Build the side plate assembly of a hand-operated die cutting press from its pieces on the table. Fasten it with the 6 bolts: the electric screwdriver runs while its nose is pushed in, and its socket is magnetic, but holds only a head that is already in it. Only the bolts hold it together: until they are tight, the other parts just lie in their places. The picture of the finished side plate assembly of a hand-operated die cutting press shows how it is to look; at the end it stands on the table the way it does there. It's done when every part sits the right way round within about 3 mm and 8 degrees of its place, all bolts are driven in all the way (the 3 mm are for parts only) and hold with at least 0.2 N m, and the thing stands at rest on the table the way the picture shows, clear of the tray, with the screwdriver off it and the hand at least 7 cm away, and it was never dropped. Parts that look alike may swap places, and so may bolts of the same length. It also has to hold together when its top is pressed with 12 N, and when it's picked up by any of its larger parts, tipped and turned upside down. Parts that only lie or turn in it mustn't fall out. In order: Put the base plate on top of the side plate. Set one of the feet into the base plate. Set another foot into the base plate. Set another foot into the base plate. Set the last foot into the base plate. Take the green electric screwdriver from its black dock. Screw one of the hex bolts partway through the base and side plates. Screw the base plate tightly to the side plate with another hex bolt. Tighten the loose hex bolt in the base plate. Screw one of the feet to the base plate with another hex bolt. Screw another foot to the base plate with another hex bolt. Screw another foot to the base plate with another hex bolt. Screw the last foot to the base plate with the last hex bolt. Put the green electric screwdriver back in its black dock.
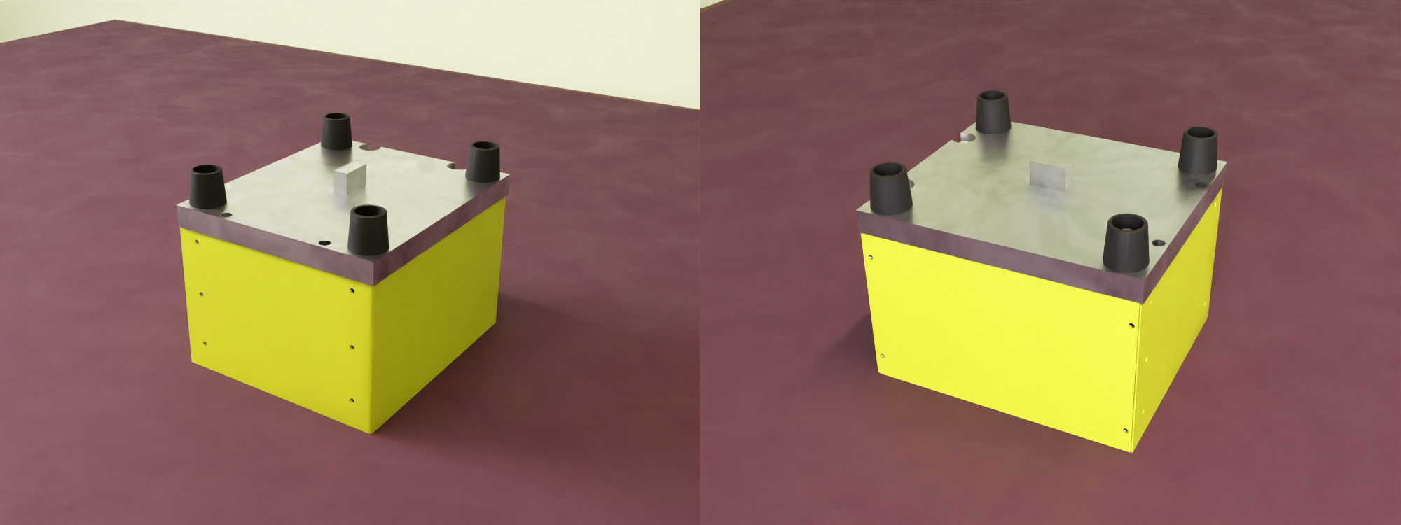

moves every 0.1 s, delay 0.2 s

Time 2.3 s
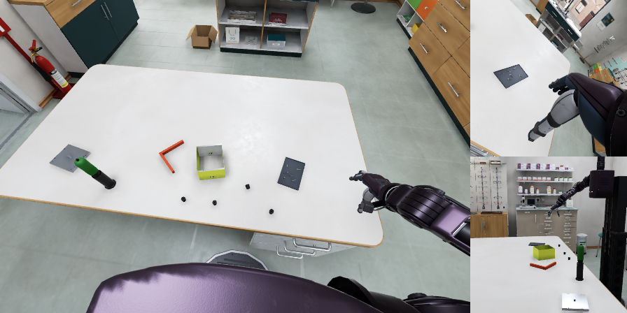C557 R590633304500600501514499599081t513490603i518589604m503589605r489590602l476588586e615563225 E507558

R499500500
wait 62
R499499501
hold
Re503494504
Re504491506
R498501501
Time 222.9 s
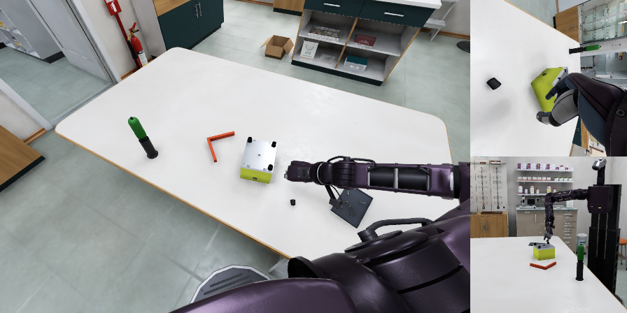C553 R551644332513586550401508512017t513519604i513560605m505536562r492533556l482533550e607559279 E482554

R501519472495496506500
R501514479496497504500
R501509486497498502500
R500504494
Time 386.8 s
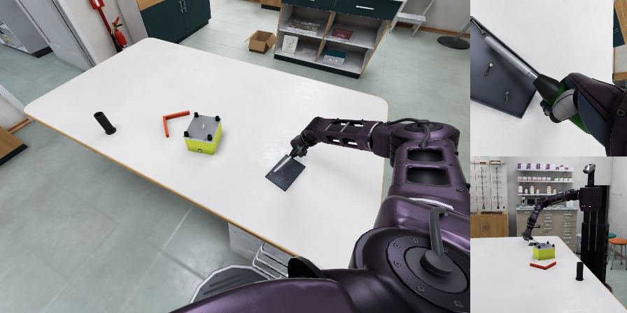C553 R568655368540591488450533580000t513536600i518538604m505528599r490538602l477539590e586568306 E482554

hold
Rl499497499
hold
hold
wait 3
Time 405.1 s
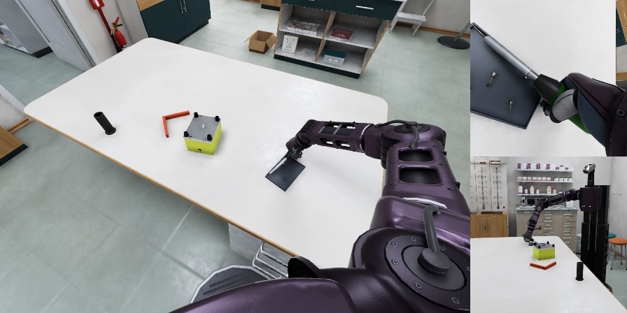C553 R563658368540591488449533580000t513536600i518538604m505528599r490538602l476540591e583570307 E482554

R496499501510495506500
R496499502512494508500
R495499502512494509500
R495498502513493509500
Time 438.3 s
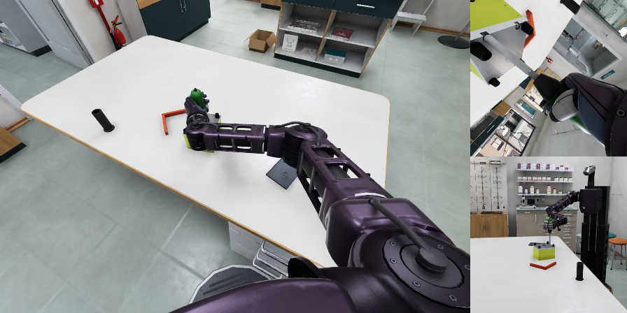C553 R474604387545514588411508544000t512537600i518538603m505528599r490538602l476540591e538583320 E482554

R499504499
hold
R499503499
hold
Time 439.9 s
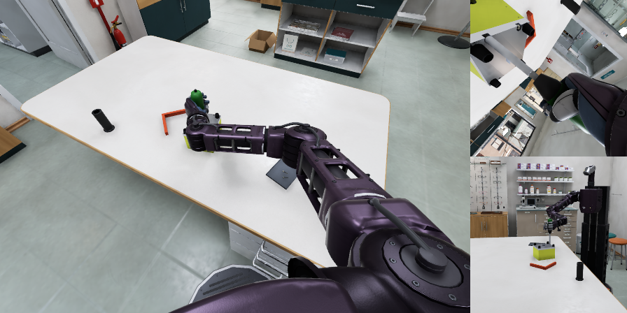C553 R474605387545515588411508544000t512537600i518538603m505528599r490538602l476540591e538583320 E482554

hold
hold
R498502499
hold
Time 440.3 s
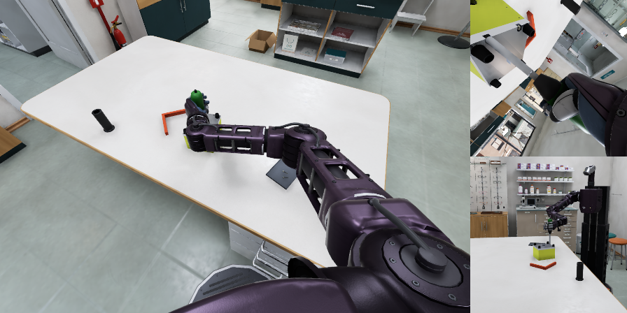C553 R474605387545514588411508544000t512537600i518538603m505528599r490538602l476540591e538583320 E482554

R499502499
hold
hold
hold
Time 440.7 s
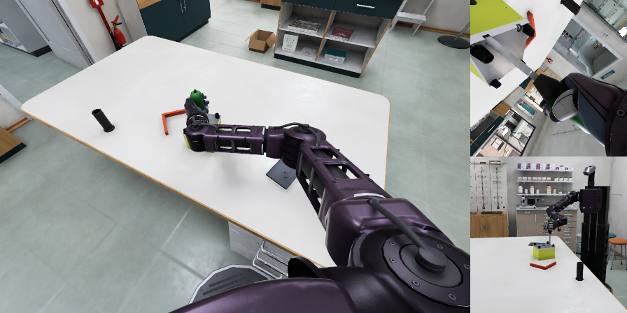C553 R474605387545514588411508544000t512537600i518538603m505528599r490538602l476540591e538583320 E482554

hold
hold
hold
hold
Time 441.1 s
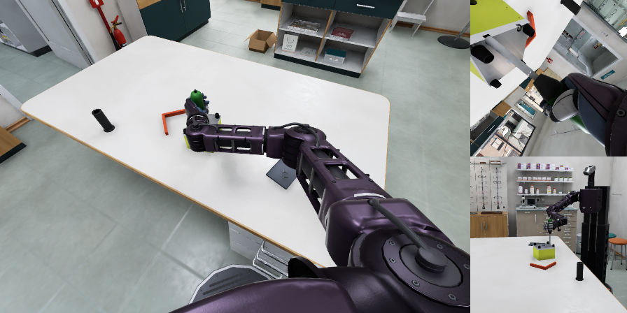C553 R474605387545514588411508544000t512537600i518538603m505528599r490538602l476540591e538583320 E482554

R499502499
hold
R500502499
hold
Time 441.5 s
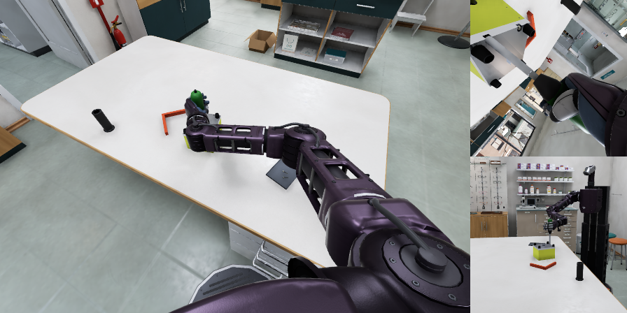C553 R474605387545514588411508544000t512537600i518538603m505528599r490538602l476540591e538584320 E482554

hold
R499502499
R499503499
hold
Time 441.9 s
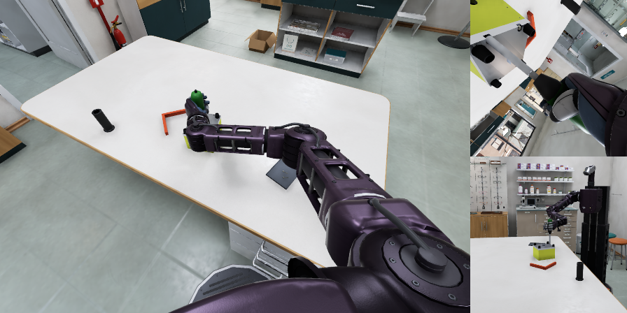C553 R474605387545514588411508544000t512537600i518538603m505528599r490538602l476540591e538584320 E482554

hold
hold
hold
hold
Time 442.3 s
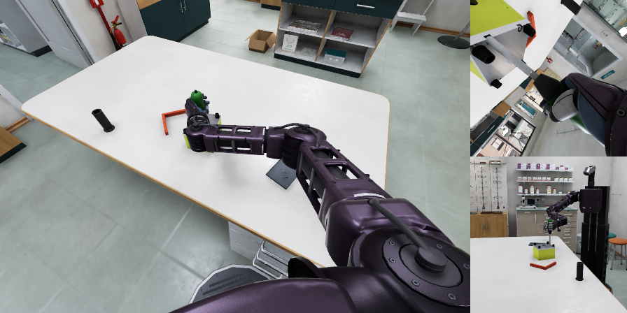C553 R474606387545515588411508544000t512537600i518538603m505528599r490538602l476540591e538584320 E482554

R499502498
hold
R499502499
hold
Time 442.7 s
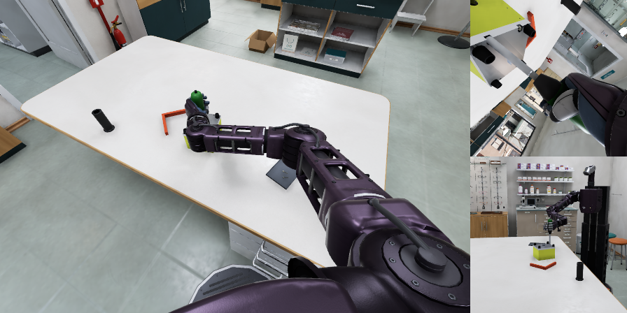C553 R474606387545515588411508544000t512537600i518538603m505528599r490538602l476540591e538584320 E482554

hold
hold
R499502499
hold
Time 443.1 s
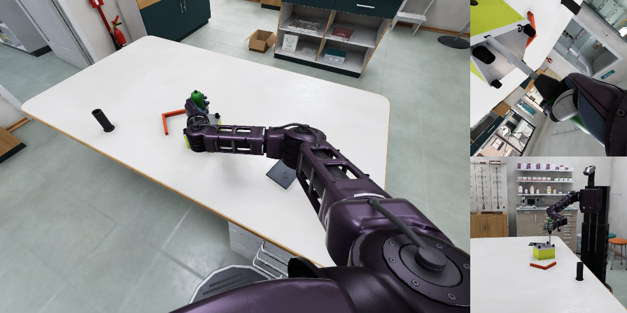C553 R474606387545515588411508544000t512537600i518538603m505528599r490538602l476540591e538584320 E482554

hold
R499502499
hold
hold
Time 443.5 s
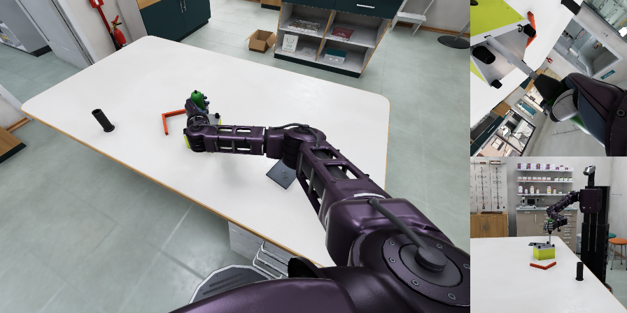C553 R474606387545514588411508544000t512537600i518538603m505528599r490538602l476540591e538584320 E482554

R499503499
hold
hold
Rt507524487
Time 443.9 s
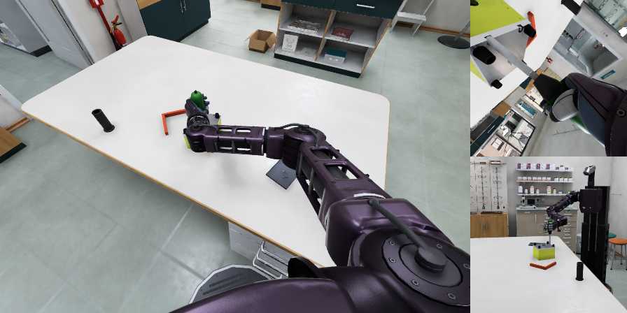C553 R474606387545515588411508544000t512537600i518538603m505528599r490538602l476540591e538584320 E482554

hold
hold
hold
hold
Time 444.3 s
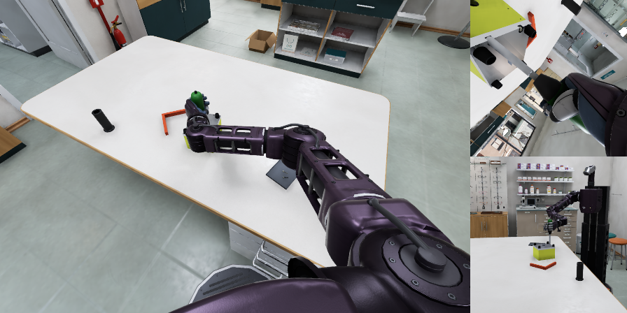C553 R474606387545515588411508544000t512537600i518538603m505528599r490538602l476540591e538584320 E482554

hold
hold
hold
R499502500
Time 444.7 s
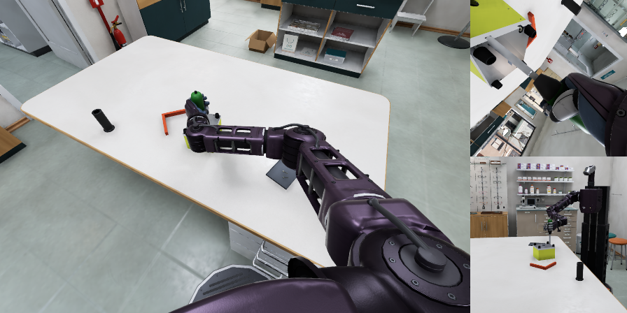C553 R474606387545515588411508544000t512537600i518538603m505528599r490538602l476540591e538584320 E482554

R499503500
hold
hold
hold
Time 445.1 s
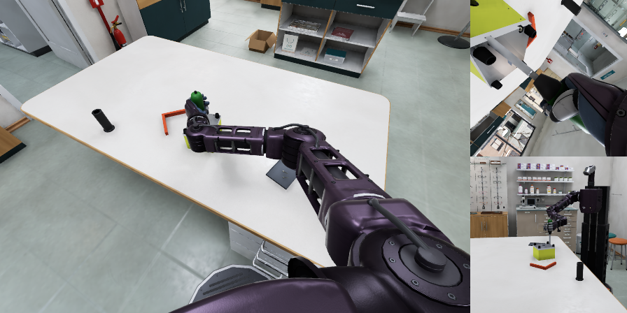C553 R474606387544515588410508544000t512537600i518538603m505528599r490538602l476540591e538584320 E482554

hold
hold
hold
hold
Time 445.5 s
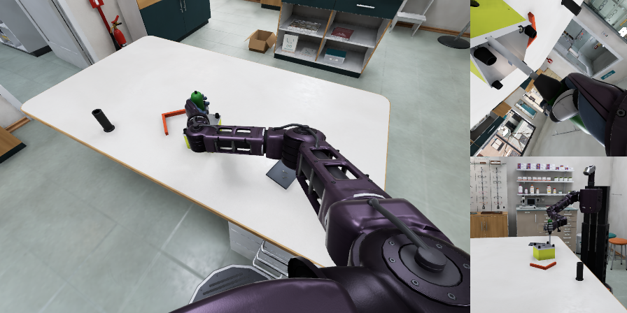C553 R474606387545515588411508544000t512537600i518538603m505528599r490538602l476540591e538584320 E482554

hold
hold
hold
hold
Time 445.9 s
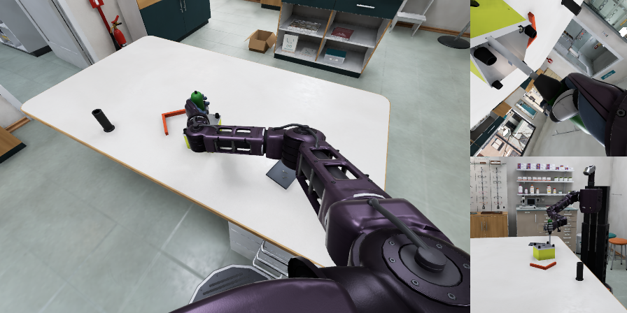C553 R474606387545515588411508544000t512537600i518538603m505528599r490538602l476540591e537584320 E482554

hold
hold
R499501499l500497499
R499499499
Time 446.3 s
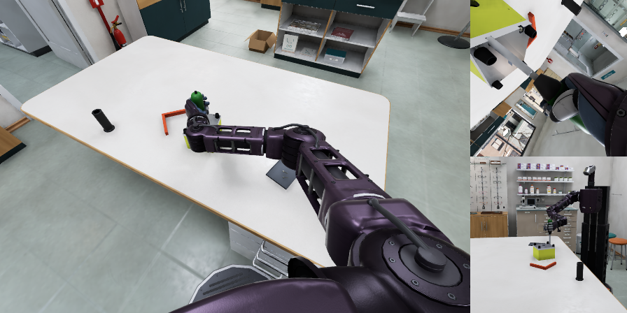C553 R474606387545515588411508544000t512537600i518538603m505528599r490538602l476540591e537584320 E482554

R499497499
R499494500
R499490500
R496486500i496471478
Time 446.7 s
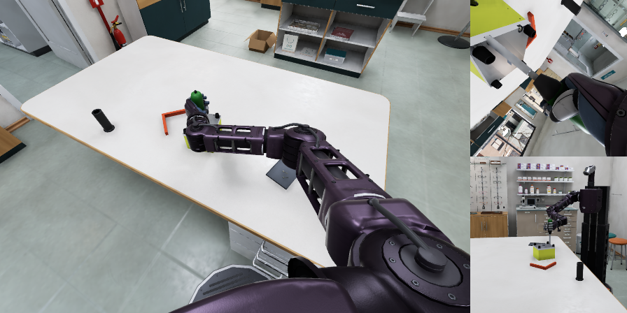C553 R474606387545515588411509544000t512537600i518538603m505528599r490538602l476540591e538584320 E482554

R492484500
R486486502
R479487504
R474492503
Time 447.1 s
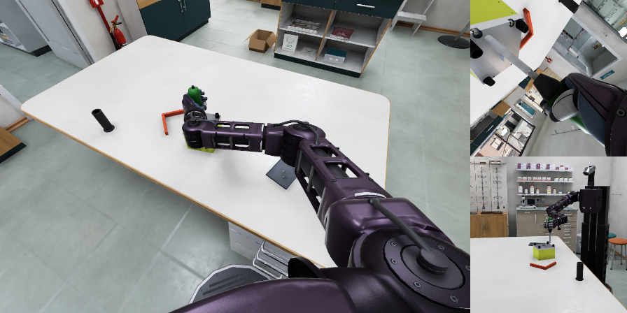C553 R471600388545514588411508544000t513537600i518538604m505528599r490538602l476540591e535582320 E482554

R473496502e473494500
R478500502
R485503501
R492505500
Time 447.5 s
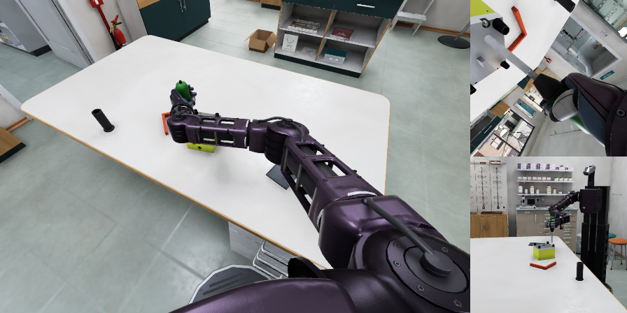C553 R462599389545514588411508544000t513537600i518538604m505528599r490538602l476540591e526580320 E482554

R497506499
R499505499
R500504498
hold
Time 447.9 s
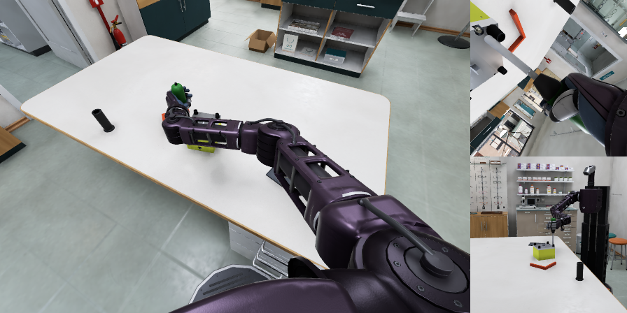C553 R460602390545514588411508544000t513537600i518538604m505528599r490538602l476540591e523581319 E482554

Rl499498499
R500499499
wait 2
Rl498498500
hold
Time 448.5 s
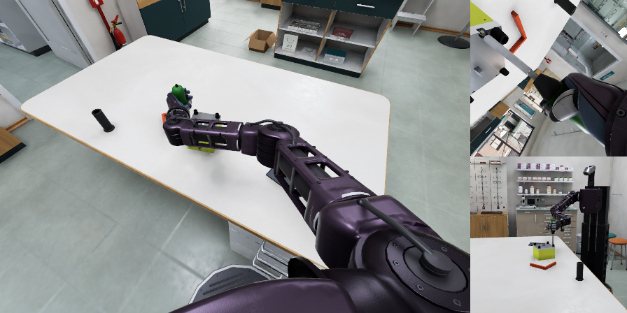C553 R460602390545514588411508544000t513537600i518538604m505528599r490538602l476541591e523581319 E482554

hold
hold
Rl499497499
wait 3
R499500498
R499501498t506524487
R499502498
R499502499
hold
R499500499
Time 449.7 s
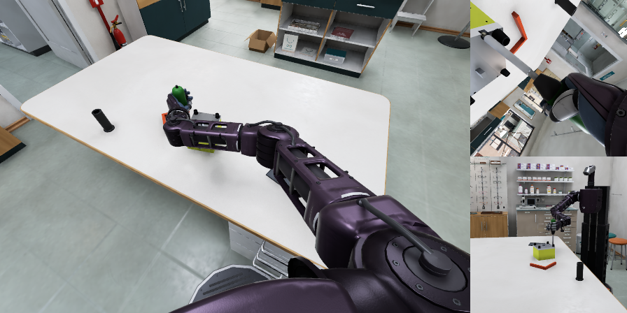C553 R460604390545514588411508544000t512537600i518538604m505528599r490538602l476541591e523582319 E482554

R499501498
hold
R499501498
R500502498
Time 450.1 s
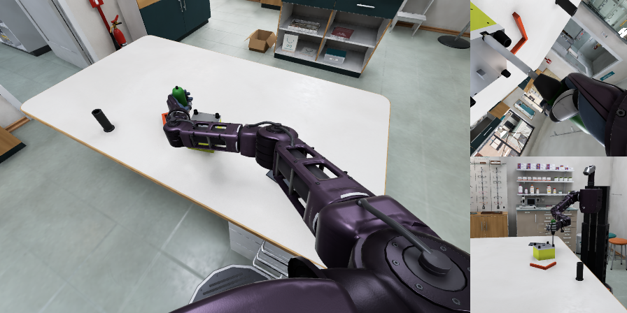C553 R460604390545514588411508544000t512537600i518538604m505528599r490538602l476541591e522582319 E482554

R500499499
Rl499497499
R499499499
hold
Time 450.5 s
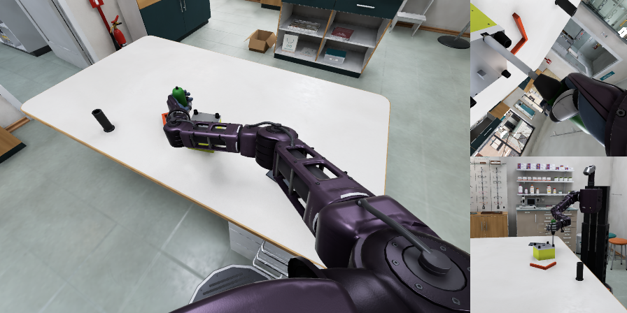C553 R460604390545514588411508544000t512537600i518538604m505528599r490538602l476540591e522582319 E482554

hold
hold
hold
hold
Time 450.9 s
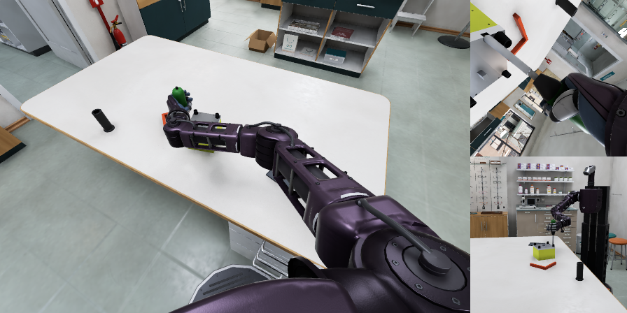C553 R460604390545514588411508544000t512537600i518538604m505528599r490538602l476540590e522582319 E482554

hold
hold
Rl499498500
hold
hold
Rl499497499
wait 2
R499501498
R499503498
R499504498
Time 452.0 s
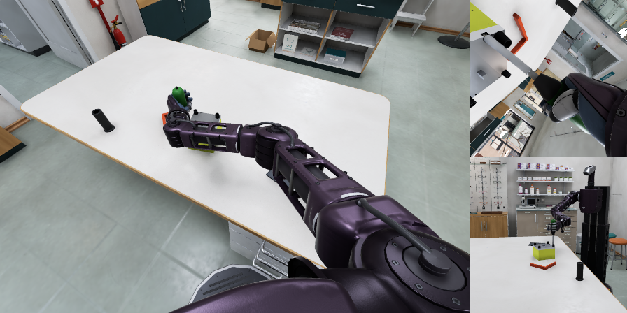C553 R460604390545514588411508544000t512537600i518538604m505528599r490538602l476541591e522582319 E482554

R500503499
R500503499l500497499
hold
hold
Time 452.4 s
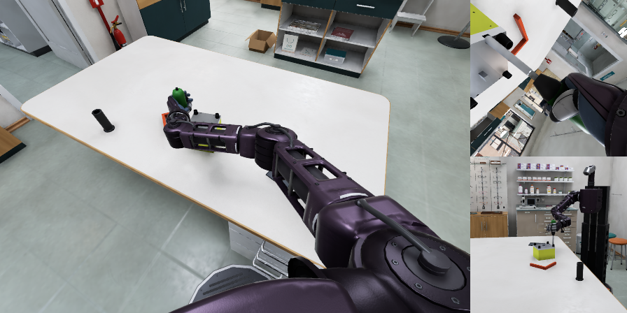C553 R460605390545514588411508544000t512537600i518538604m505528599r490538602l476541591e522583319 E482554

hold
hold
hold
hold
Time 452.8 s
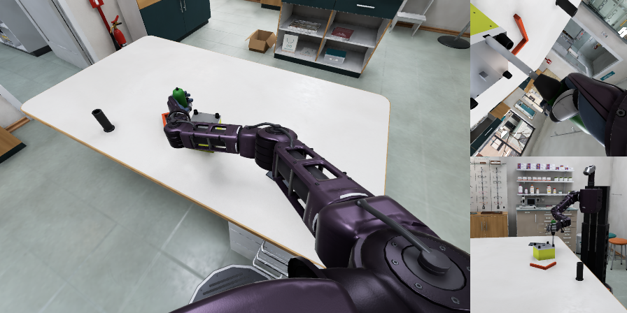C553 R460605390545514588411508544000t512537600i518538604m505528599r490538602l476540591e522583319 E482554

hold
hold
hold
R500502499
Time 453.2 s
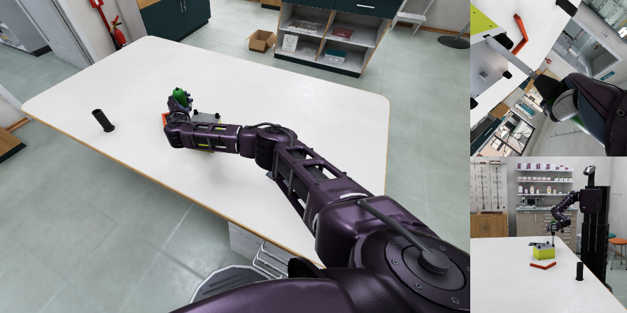C553 R460605390545514588411508544000t512537600i518538604m505528599r490538602l476540591e522583319 E482554

hold
R500503499
hold
hold
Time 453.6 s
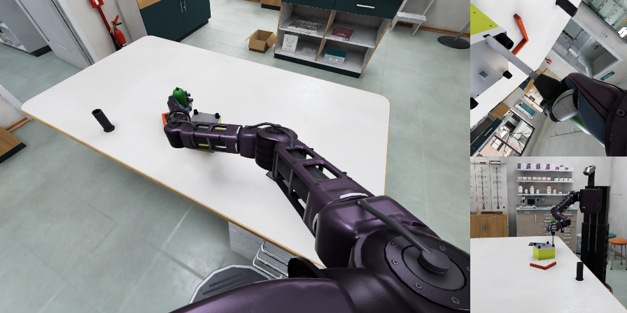C553 R460605390545514588411508544000t512537600i518538604m505528599r490538602l476540591e522583319 E482554

R499503499
hold
R499503499
hold
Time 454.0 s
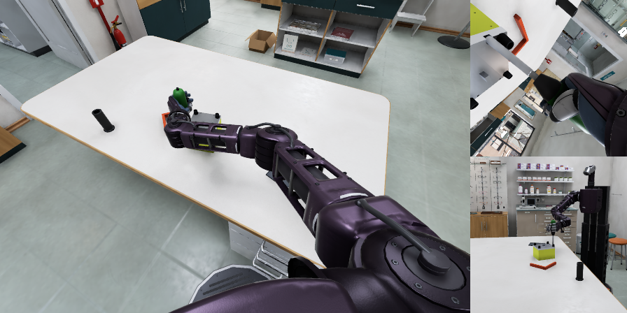C553 R460606390545515588411508544000t512537600i518538604m505528599r490538602l476540591e522583319 E482554

hold
hold
hold
hold
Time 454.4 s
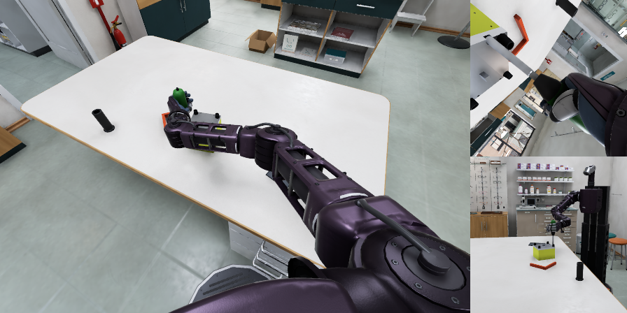C553 R460606390545515588411508544000t512537600i518538604m505528599r490538602l476540591e522583319 E482554

R500503499
hold
hold
hold
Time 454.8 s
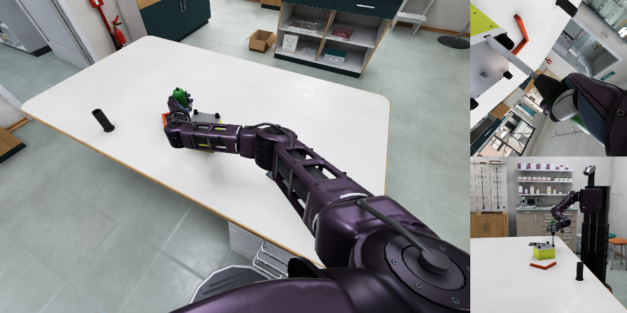C553 R460606390545515588411508544000t512537600i518538604m505528599r490538602l476540591e522583319 E482554

hold
hold
hold
R499503498
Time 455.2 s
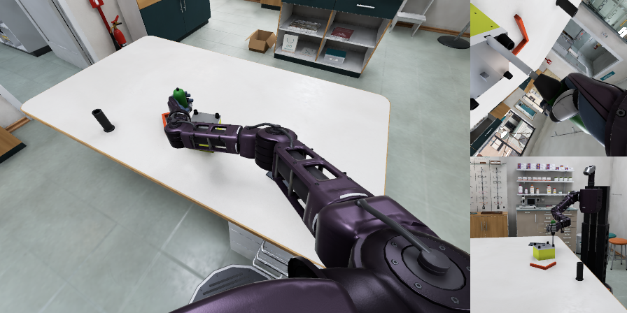C553 R460606390545515588411508544000t512537600i518538604m505528599r490538602l476540591e522583319 E482554

hold
hold
hold
hold
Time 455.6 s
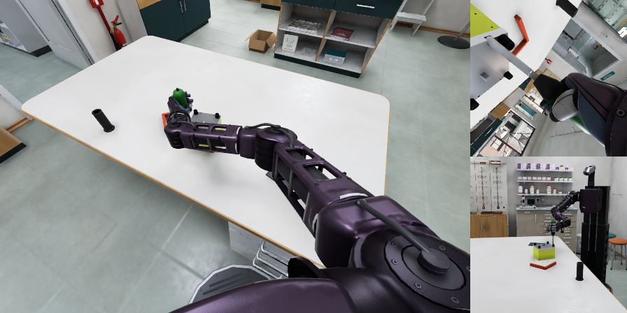C553 R460606390545515588411508544000t512537600i518538604m505528599r490538602l476540591e522583319 E482554

hold
R499503499
hold
hold
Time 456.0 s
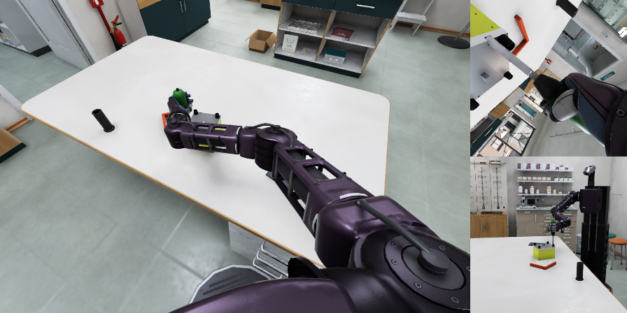C553 R460606390545515588411508544000t512537600i518538604m505528599r490538602l476540591e522583319 E482554

hold
hold
hold
hold
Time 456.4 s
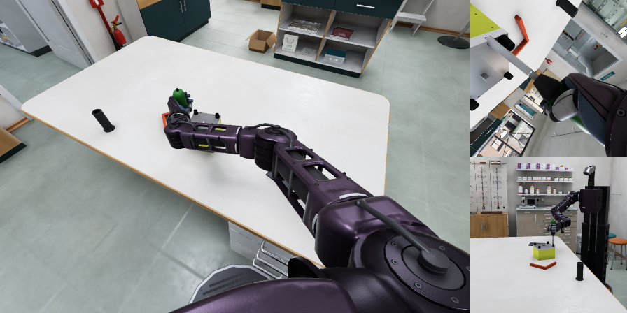C553 R460606390545515588411508544000t512537600i518538604m505528599r490538602l476540591e522583319 E482554

hold
hold
hold
hold
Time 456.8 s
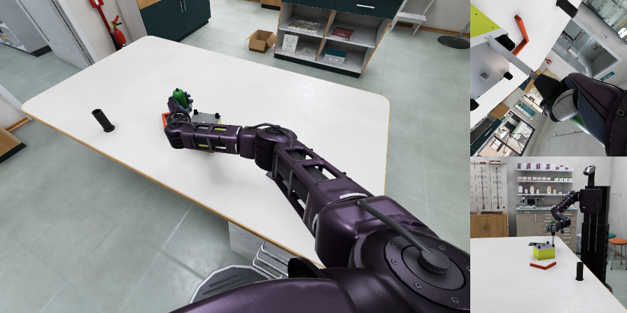C553 R460606390544514588410508544000t512537600i518538604m505528599r490538602l476540591e522583319 E482554

hold
R499503498
hold
hold
R500503499
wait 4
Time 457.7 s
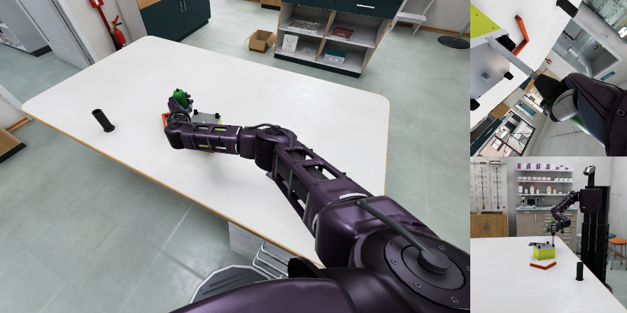C553 R460606390545515588411508544000t512537600i518538603m505528599r490538602l476540591e522583319 E482554

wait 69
R499502499
hold
R499500499
R499499499
R500497499
R500494498
R500490498501499500500
R502485497502497499500
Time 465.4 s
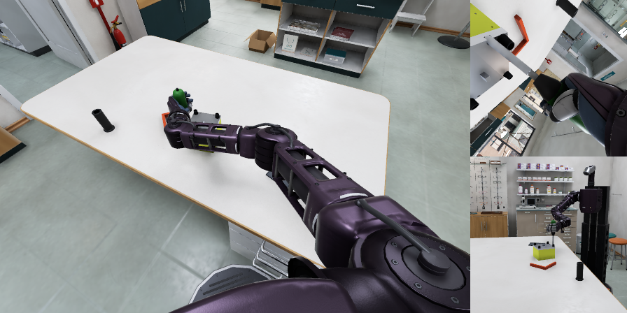C553 R460606390545515588411508544000t512537600i518538603m505528599r490538602l476540591e522583319 E482554

R505483495504494498500
R508482494505492497500
R511482494506488496500
R513482493508485494500
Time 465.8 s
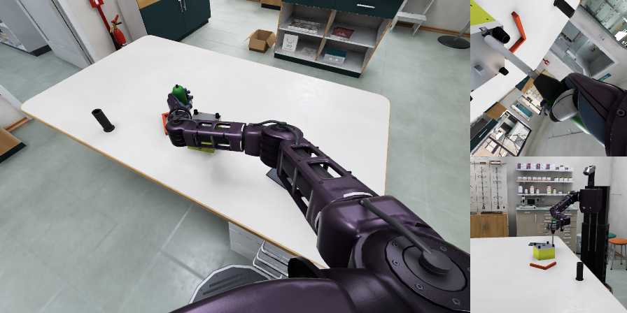C553 R461600389540510591408508539000t512537600i518538603m505528599r490538602l476540591e529581320 E482554

R517482492509483493500
R520483490510481491500e547484503
R522484490510479490500
R522487490509479489500l499498499
